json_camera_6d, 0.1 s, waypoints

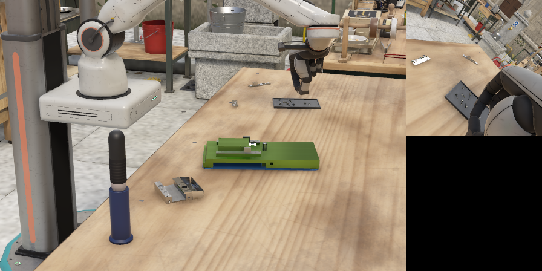R 296 -133 2078, 4 87 49, -14 -48 87, 0, tips 25 57 154, 27 74 156, 9 64 89, -14 61 79, -31 59 72. Base. Camera 1415, 0 -94 -34
{"arm": {"position": [0.296, -0.133, 2.078], "rotation": [-0.989, 0.102, -0.103, -0.140, -0.476, 0.868], "gripper": 0.000, "thumb": [0.025, 0.057, 0.154], "index": [0.027, 0.074, 0.156], "middle": [0.009, 0.064, 0.089], "ring": [-0.014, 0.061, 0.079], "little": [-0.031, 0.059, 0.072]}, "base": [0.000, 0.000, 0.000]}

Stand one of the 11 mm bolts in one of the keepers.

{"arm": {"position": [0.291, -0.128, 2.051], "rotation": [-0.985, -0.021, 0.169, 0.155, -0.530, 0.834], "gripper": 0.000, "thumb": [0.026, 0.063, 0.151], "index": [0.028, 0.069, 0.155], "middle": [0.009, 0.063, 0.089], "ring": [-0.015, 0.061, 0.080], "little": [-0.031, 0.059, 0.072]}, "base": [0.000, 0.001, 0.000]}
